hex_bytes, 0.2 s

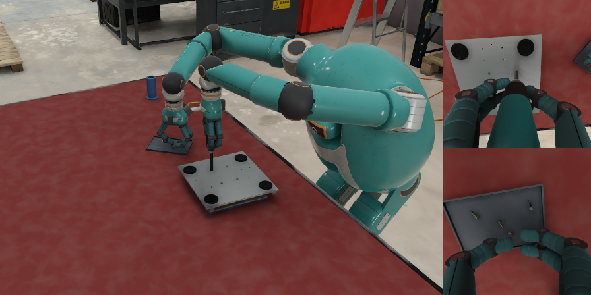R -141 891 1487, 0 100 0, 96 0 -29, 8, tips 0 -13 130, 12 12 131, -12 12 131. L -16 765 1304, 1 100 -1, -32 1 95, 22, tips 0 20 145, 12 -19 146, -12 -20 146. Base. Camera 913, 1 52 86, 100 -2 0

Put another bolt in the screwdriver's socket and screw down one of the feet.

7F580D805800800800EFD800800800800800800800800800800800800800800800F1C800800800800800800800800800800800800
